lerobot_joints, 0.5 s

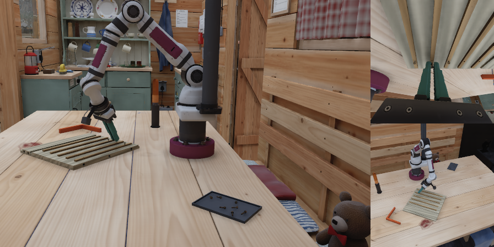R joints -7 41 115 -46 58 150, 292 -59 805, -28 -42 -86, 74 -67 9, 6. Camera 188 1221 1149, -13 -97 -22, -99 12 2
{"j1.pos": -6.9, "j2.pos": 40.9, "j3.pos": 114.7, "j4.pos": -46.0, "j5.pos": 57.6, "j6.pos": 150.2, "grip.pos": 7}

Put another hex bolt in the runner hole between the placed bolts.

{"j1.pos": -6.9, "j2.pos": 41.3, "j3.pos": 114.7, "j4.pos": -46.0, "j5.pos": 57.2, "j6.pos": 150.6, "grip.pos": 0}
